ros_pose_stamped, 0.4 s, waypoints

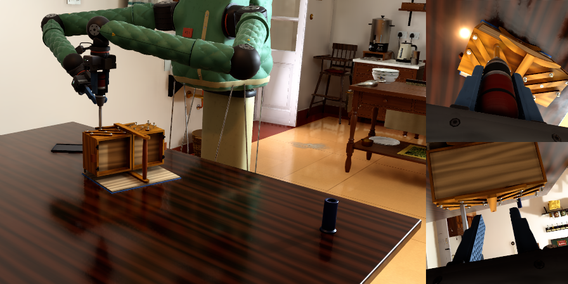R 673 -46 238, 8 83 -56, -99 10 0, 33. L 779 80 306, 0 0 -100, -100 0 0, 35. Camera 1955 1449 631, -78 -57 -27, -60 80 5
right_pose: {position: {x: 0.6732, y: -0.0461, z: 0.2375}, orientation: {x: -0.591, y: 0.654, z: 0.316, w: 0.350}}
right_gripper: {position: 0.0334}
left_pose: {position: {x: 0.7789, y: 0.0798, z: 0.3056}, orientation: {x: -0.707, y: 0.707, z: -0.001, w: 0.002}}
left_gripper: {position: 0.0353}

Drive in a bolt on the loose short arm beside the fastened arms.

right_pose: {position: {x: 0.6733, y: -0.0459, z: 0.2375}, orientation: {x: -0.595, y: 0.653, z: 0.316, w: 0.346}}
left_pose: {position: {x: 0.7782, y: 0.0800, z: 0.3022}, orientation: {x: -0.707, y: 0.707, z: 0.001, w: -0.001}}
left_gripper: {position: 0.0254}
